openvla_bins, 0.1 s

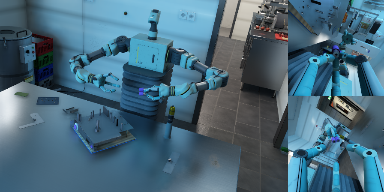R -175 -68 1740, 93 25 -26, -11 88 45, 62, tips 0 -39 147, 34 19 147, -33 20 147. L 19 -25 1700, -92 3 40, -39 -31 -87, 3, tips 0 16 146, 6 -7 144, -3 -2 141. Base. Camera 1025, 11 -88 -46

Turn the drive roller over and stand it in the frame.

128 128 128 128 128 128 112 128 128 128 128 128 128 128 128 128 112 124 132 139 125 135 1 128 128 128 128 128 128 128 128 128 128 128 128
